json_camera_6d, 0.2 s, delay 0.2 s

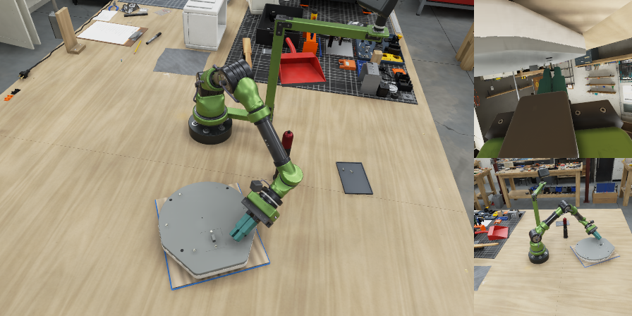R -1 211 956, -68 73 -8, 65 55 -52, 6. Camera 896, 5 -71 -70
{"arm": {"position": [-0.001, 0.211, 0.956], "rotation": [0.331, 0.405, 0.852, 0.653, 0.553, -0.517], "gripper": 0.006}}

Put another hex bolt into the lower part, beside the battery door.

{"arm": {"position": [-0.002, 0.214, 0.961], "rotation": [0.330, 0.409, 0.851, 0.652, 0.552, -0.519], "gripper": 0.000}}
